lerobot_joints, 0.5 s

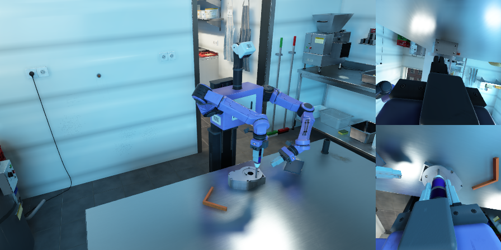R joints 139 34 36 104 -32 -77 45, 499 -204 195, 0 0 -100, 31 -95 0, 35. L joints 70 34 88 88 -29 -56 113, 465 -44 77, -22 -85 -48, 97 -25 0, 2. Torso joints 699. Base. Camera 1367 -1051 964, -81 41 -43, 47 88 -5
{"right_j1.pos": 139.2, "right_j2.pos": 33.7, "right_j3.pos": 35.9, "right_j4.pos": 103.7, "right_j5.pos": -31.8, "right_j6.pos": -76.8, "right_j7.pos": 45.2, "right_grip.pos": 37, "left_j1.pos": 69.6, "left_j2.pos": 34.2, "left_j3.pos": 88.3, "left_j4.pos": 88.4, "left_j5.pos": -29.2, "left_j6.pos": -55.5, "left_j7.pos": 113.4, "left_grip.pos": 2, "t1.pos": 699.3, "forward.pos": 0.0, "left.pos": 0.0, "turn_left.pos": 0.0}

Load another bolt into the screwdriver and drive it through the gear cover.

{"right_j1.pos": 141.5, "right_j2.pos": 33.4, "right_j3.pos": 36.4, "right_j4.pos": 103.2, "right_j5.pos": -28.4, "right_j6.pos": -79.6, "right_j7.pos": 45.4, "right_grip.pos": 27, "left_j1.pos": 69.7, "left_j2.pos": 34.4, "left_j3.pos": 88.3, "left_j4.pos": 88.8, "left_j5.pos": -29.3, "left_j6.pos": -55.4, "left_j7.pos": 113.4, "left_grip.pos": 0, "t1.pos": 699.2, "forward.pos": 0.0, "left.pos": 0.0, "turn_left.pos": 0.0}
